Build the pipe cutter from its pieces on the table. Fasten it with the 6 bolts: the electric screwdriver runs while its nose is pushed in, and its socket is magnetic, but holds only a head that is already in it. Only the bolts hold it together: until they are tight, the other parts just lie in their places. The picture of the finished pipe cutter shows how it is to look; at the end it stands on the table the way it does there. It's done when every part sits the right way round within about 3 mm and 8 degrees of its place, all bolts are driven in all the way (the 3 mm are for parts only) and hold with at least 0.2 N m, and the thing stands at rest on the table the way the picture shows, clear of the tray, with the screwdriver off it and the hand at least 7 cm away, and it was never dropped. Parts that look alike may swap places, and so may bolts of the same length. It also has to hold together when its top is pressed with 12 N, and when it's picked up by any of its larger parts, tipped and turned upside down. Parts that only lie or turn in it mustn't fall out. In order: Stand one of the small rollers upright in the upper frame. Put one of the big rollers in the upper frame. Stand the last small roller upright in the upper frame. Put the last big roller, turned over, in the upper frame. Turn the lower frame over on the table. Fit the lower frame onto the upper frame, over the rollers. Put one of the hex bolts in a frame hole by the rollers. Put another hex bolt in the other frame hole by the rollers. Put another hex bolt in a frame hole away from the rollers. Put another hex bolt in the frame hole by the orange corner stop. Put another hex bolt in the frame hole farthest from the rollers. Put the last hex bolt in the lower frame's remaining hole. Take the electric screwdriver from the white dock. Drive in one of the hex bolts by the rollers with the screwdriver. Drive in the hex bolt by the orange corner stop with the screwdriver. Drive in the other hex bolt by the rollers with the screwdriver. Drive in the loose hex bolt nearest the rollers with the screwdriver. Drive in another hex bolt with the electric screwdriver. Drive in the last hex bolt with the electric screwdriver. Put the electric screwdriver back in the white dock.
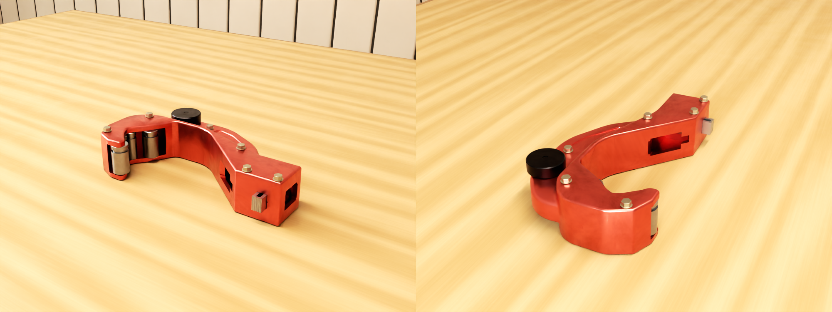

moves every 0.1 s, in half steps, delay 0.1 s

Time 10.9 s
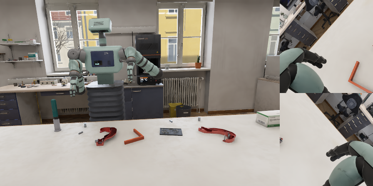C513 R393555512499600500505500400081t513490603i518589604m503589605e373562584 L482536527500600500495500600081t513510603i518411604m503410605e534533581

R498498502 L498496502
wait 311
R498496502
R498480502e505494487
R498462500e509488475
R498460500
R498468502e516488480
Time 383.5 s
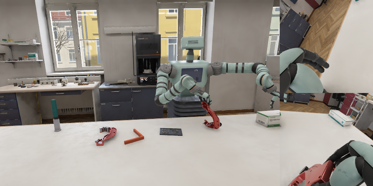C513 R607579511535589528562499422023t513513604i512561605m505537553e537584562 L723587504501600501413500549060t513497605i517425606m503424605e736528581

R498512498
hold
hold
hold
hold
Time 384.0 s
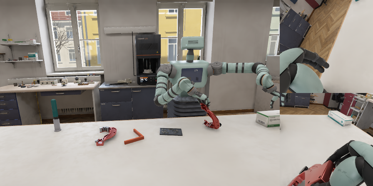C513 R605580510539587530562499421023t513513604i512561605m505537553e536585563 L723587504501600501413500549060t513497605i517425606m503424605e736528581

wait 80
R500504502500500500500
R494506497
R485508490
R476514482
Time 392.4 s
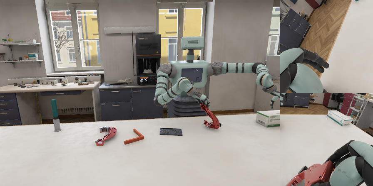C513 R603581508540587530562499421023t513514604i512561605m505537553e536585563 L723587504501600501413500549060t513497605i517425606m503424605e736528581

R472520479
R470522479
R472526479
R474528479
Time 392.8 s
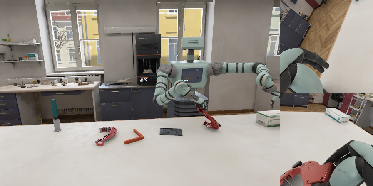C513 R597585503539587531562500421023t513514604i512561605m505537553e534585563 L723587504501600501413500549060t513497605i517425606m503424605e736528581

R473530477
R475530476
R478528478e512504501
R478530480
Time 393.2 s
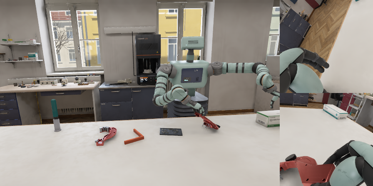C513 R591592497539587531562500422023t513514604i512561605m505537553e533585564 L723587504501600501413500549060t513497605i517425606m503424605e736528581

R476534484
R476536484
R478538486
R481540488
